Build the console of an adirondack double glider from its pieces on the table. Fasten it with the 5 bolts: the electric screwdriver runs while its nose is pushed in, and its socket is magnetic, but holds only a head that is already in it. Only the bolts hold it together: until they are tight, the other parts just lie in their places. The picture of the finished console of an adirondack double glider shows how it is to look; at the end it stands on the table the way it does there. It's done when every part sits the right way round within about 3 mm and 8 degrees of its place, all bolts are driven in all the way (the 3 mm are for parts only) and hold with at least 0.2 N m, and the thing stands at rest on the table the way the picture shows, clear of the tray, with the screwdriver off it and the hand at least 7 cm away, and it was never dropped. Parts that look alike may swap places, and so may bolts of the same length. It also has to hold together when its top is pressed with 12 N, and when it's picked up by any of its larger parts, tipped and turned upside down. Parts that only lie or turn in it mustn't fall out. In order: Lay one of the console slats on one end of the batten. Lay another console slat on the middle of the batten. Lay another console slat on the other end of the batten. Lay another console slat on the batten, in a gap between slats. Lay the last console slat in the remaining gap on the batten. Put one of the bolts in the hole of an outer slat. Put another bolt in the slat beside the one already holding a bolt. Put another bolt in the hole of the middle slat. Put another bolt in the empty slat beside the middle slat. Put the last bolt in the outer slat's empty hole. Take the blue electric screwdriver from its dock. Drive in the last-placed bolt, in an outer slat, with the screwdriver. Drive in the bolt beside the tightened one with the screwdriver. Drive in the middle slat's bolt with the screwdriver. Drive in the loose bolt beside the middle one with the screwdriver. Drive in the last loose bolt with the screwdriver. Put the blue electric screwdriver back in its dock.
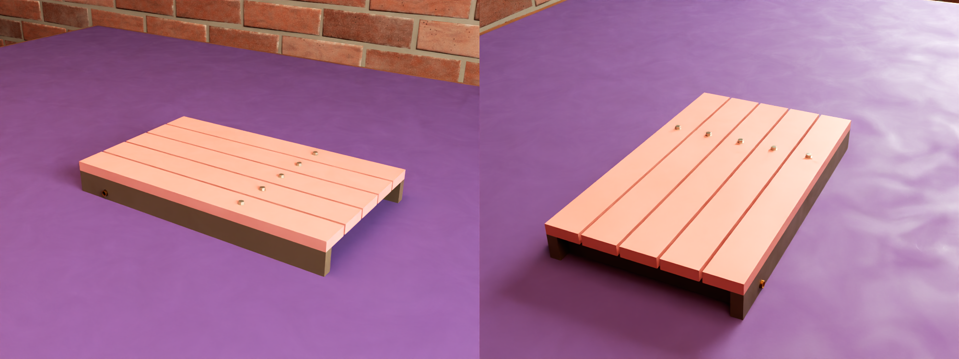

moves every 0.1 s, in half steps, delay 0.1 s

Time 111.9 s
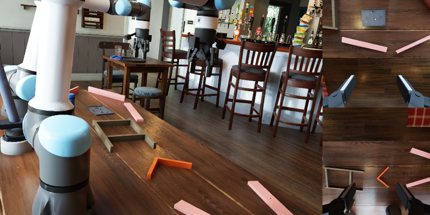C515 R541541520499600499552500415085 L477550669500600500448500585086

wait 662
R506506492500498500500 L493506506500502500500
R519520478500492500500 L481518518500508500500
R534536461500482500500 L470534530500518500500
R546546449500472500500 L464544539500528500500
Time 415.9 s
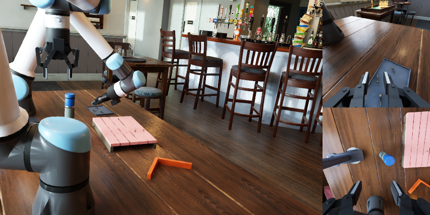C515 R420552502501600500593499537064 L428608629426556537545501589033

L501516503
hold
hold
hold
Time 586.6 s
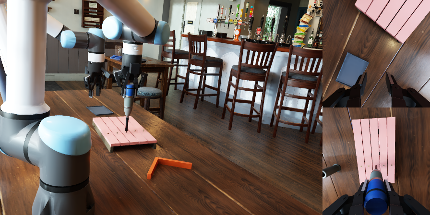C515 R477571542499600501593500537035 L430591607500600500451500413043

hold
R500512500
hold
hold
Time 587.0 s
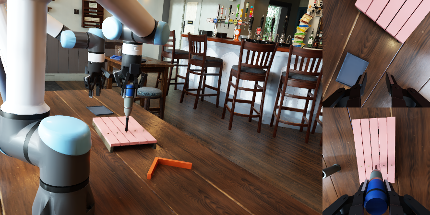C515 R477571542499600501593500537035 L430591607500600500451500413043

hold
hold
R498512499
hold
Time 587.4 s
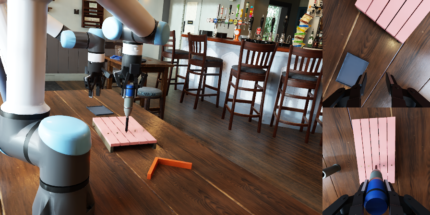C515 R477571542499600501593500537035 L430591607500600500451500413043

hold
R500512500
hold
hold
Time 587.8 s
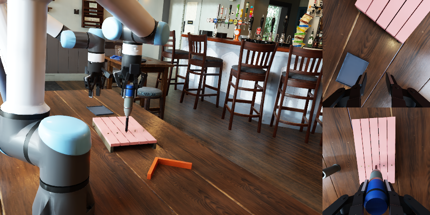C515 R477571542499600501593500537035 L430591607500600500451500413043

R498512499
hold
hold
R500512500
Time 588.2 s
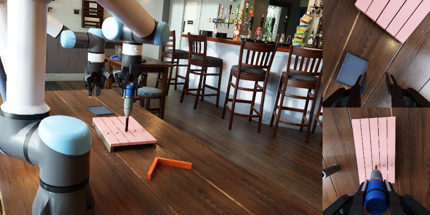C515 R477571542499600501593500537035 L430591607500600500451500413043

hold
hold
R498512499
hold
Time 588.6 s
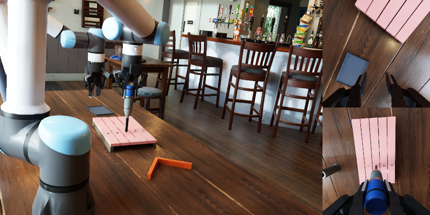C515 R477572542499600501593500537035 L430591607500600500451500413043

hold
hold
R500512500
hold
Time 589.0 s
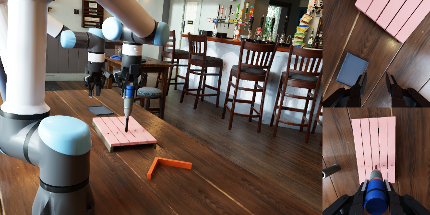C515 R477572542499600501593500537035 L430591607500600500451500413043

hold
R498512499
hold
hold
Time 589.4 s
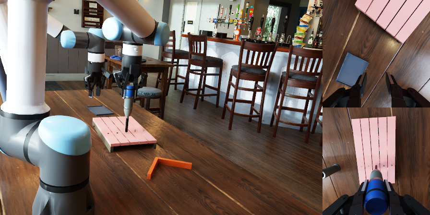C515 R477572542499600501593500537035 L430591607500600500451500413043

hold
hold
R500512500
hold
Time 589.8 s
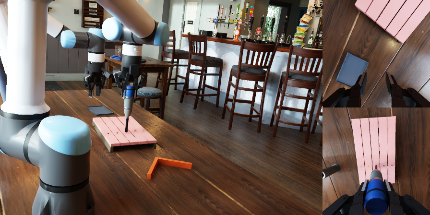C515 R477572542499600501593500537035 L430591607500600500451500413043

hold
R498512499
hold
hold
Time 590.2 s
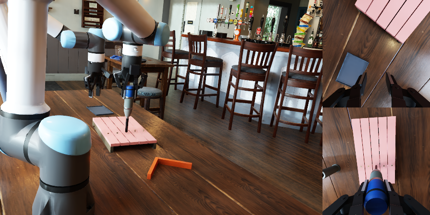C515 R477572542499600501593500537035 L430591607500600500451500413043

hold
hold
hold
hold
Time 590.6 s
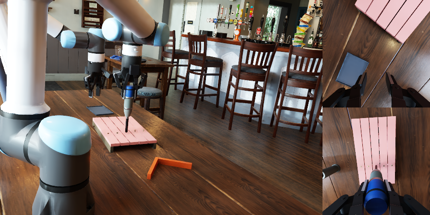C515 R477572542499600501593500537035 L430591607500600500451500413043

R500512500
hold
hold
hold
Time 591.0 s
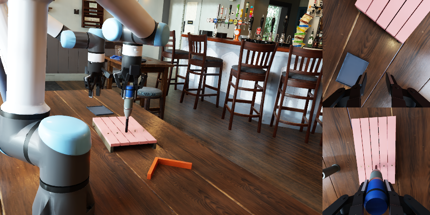C515 R477572542499600501593500537035 L430591607500600500451500413043

hold
hold
R498512499
hold
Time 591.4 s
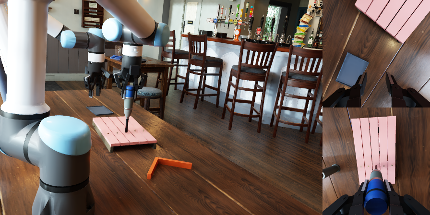C515 R477572542499600501593500537035 L430591607500600500451500413043

hold
hold
hold
hold
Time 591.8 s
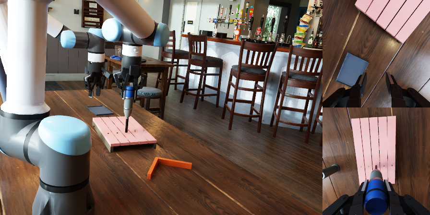C515 R477573542499600501593500537035 L430591607500600500451500413043

hold
hold
R500512500
hold
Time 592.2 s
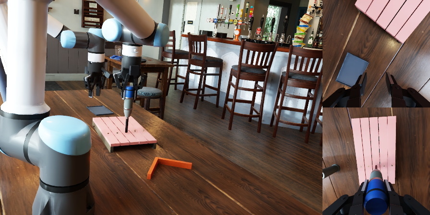C515 R477573542499600501593500538035 L430591607500600500451500413043

hold
hold
hold
hold
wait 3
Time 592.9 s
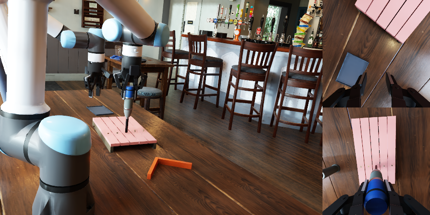C515 R477573542499600501593500537035 L430591607500600500451500413043

hold
hold
hold
hold
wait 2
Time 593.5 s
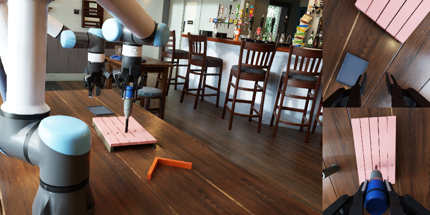C515 R477573542499600501593500537035 L430591607500600500451500413043

hold
hold
hold
hold
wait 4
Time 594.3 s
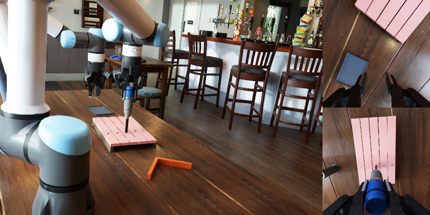C515 R477573542499600501593500537035 L430591607500600500451500413043

hold
hold
hold
hold
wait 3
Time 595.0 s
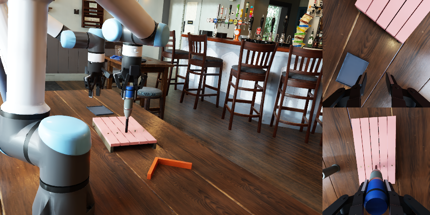C515 R477573542499600501593500537035 L430591607500600500451500413043

hold
hold
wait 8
R500506500
R500500500
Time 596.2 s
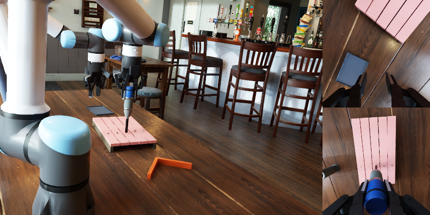C515 R477573542499600501593500537035 L430591607500600500451500413043

R500492500
R500488500
R505482503
R515470509
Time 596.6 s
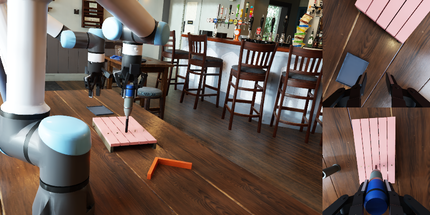C515 R478571542499600501593500537035 L430591607500600500451500413043

R526474514
R535488519498500499500
R532498517
R523500513
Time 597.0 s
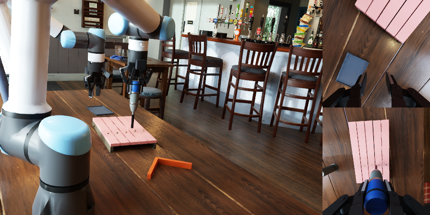C515 R484567545500600501593500537035 L430591607500600500451500413043

R514498509500500500500
hold
hold
hold
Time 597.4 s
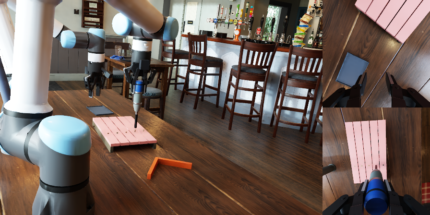C515 R486567546499600501593500537035 L430591607500600500451500413043

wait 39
R500500500
R499506497
R500512496503500499500
R500512496
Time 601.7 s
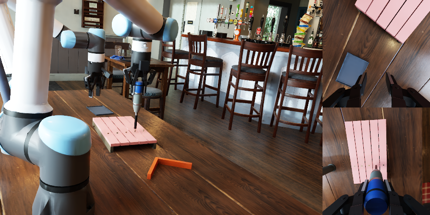C515 R486569546500600501593500537035 L430591607500600500451500413043

R501512498
R500512500
R500512500
hold
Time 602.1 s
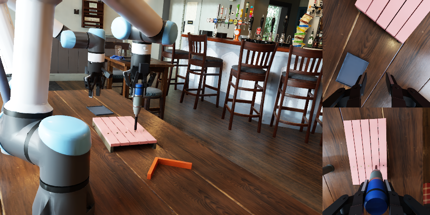C515 R486570546500600502593499537035 L430591607500600500451500413043

R498510499
R497510501
R499512502
hold
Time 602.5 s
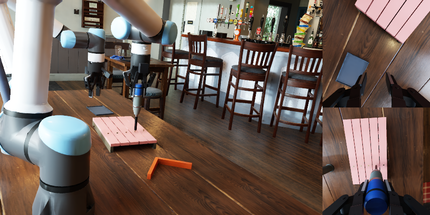C515 R486570545500600501593500537035 L430591607500600500451500413043

hold
hold
hold
R500510500
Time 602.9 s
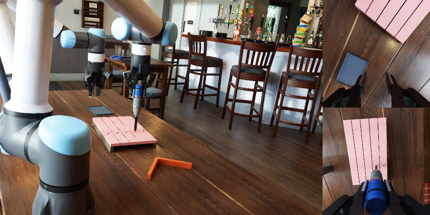C515 R486571546500600501593500537035 L430591607500600500451500413043

hold
R500510500
R500512500
hold
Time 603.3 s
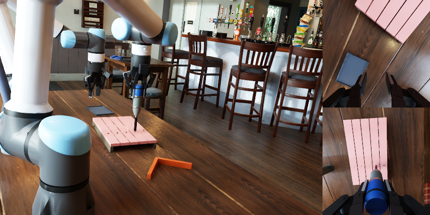C515 R486571546499600501593500537035 L430591607500600500451500413043

hold
hold
R500512500
hold
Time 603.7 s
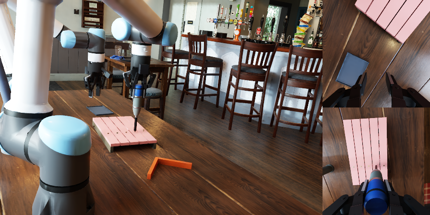C515 R486571546500600501593500537035 L430591607500600500451500413043

hold
R500512500
hold
hold
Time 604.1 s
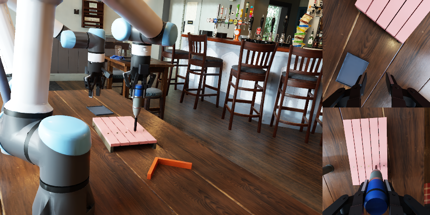C515 R486571546500600501593500537035 L430591607500600500451500413043

R500512500
hold
R500512500
hold
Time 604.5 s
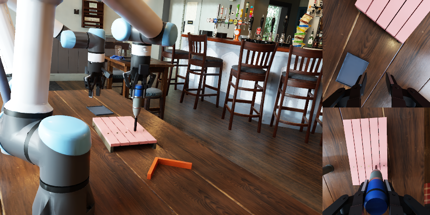C515 R486572546500600501593500537035 L430591607500600500451500413043

R500512500
hold
R500512500
hold
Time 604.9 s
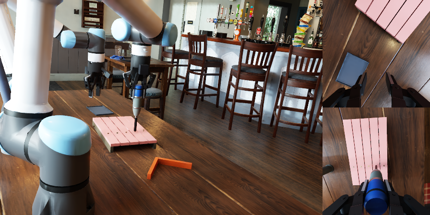C515 R486572546500600501593500537035 L430591607500600500451500413043

R500512500
hold
R500512500
hold
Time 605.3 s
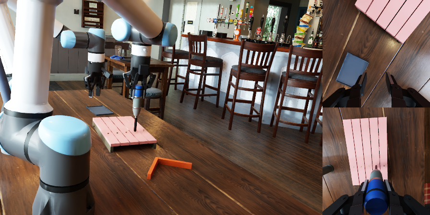C515 R486572546500600501593500537035 L430591607500600500451500413043

R500512500
hold
hold
R500512500
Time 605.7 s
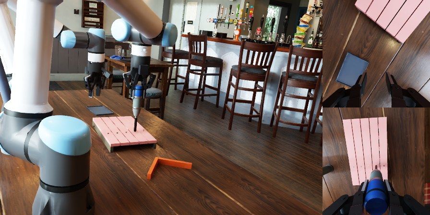C515 R486572546500600501593500537035 L430591607500600500451500413043

hold
hold
R500512500
hold
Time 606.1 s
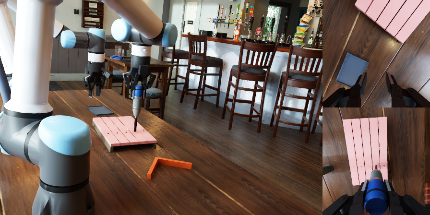C515 R486572546500600501593500537035 L430591607500600500451500413043

hold
R500512500
hold
hold
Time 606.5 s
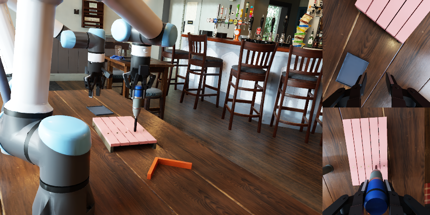C515 R486572546500600501593500537035 L430591607500600500451500413043

R500512500
hold
hold
R500512500
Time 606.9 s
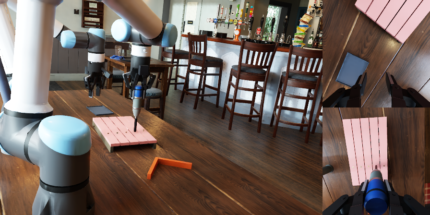C515 R486572546500600501593500537035 L430591607500600500451500413043

hold
hold
R500512500
hold
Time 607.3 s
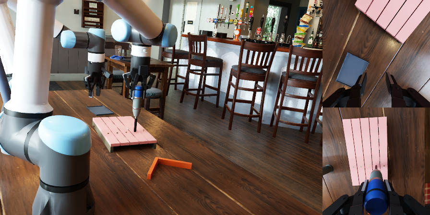C515 R486572546500600501593500537035 L430591607500600500451500413043

hold
R500512500
hold
hold
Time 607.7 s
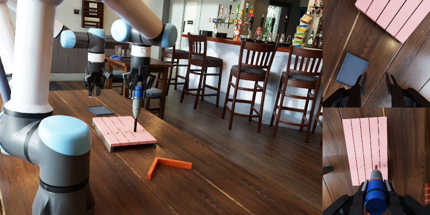C515 R486573546500600501593500537035 L430591607500600500451500413043

hold
R500512500
hold
hold
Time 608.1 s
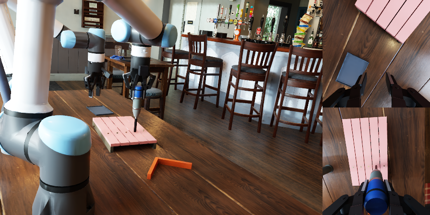C515 R486573546500600501593500537035 L430591607500600500451500413043

hold
hold
hold
R500512500
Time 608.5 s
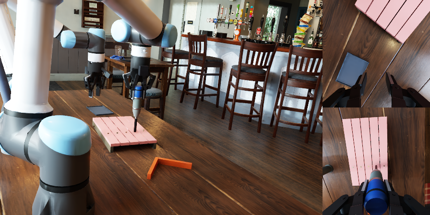C515 R486573546500600501593500537035 L430591607500600500451500413043

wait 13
R500508500
R500502500
R500494500
R502490501
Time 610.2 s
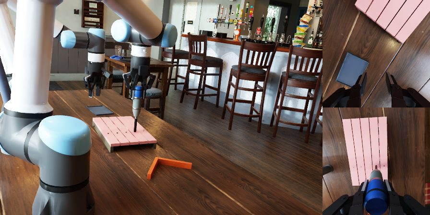C515 R486572546500600502593500537035 L430591607500600500451500413043

R506484505
R515470509
R526472514
R535486520
